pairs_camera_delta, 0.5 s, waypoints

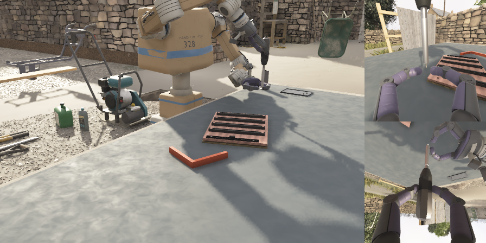R 333 -285 1345, 65 67 36, -22 -29 93, 22, tips 0 -20 146, 0 19 145. L 338 -140 1402, 23 32 -92, -97 7 -22, 15, tips 0 18 130, 0 -14 130. Base. Camera 1196, 0 -95 -33

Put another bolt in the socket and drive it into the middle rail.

R: position x=-38 y=+91 z=-167 rotation rx=-0.2 ry=+18.9 rz=+6.3 grip=-15 thumb thumb_x=+0 thumb_y=+33 thumb_z=-17 index index_x=+0 index_y=-44 index_z=-28 | L: position x=-1 y=+1 z=+4 rotation rx=+0.0 ry=+0.0 rz=-0.1 grip=-3 thumb thumb_x=+0 thumb_y=-3 thumb_z=+0 index index_x=+0 index_y=+0 index_z=+0 | base forward=+0 left=+0 turn_left=+0.0
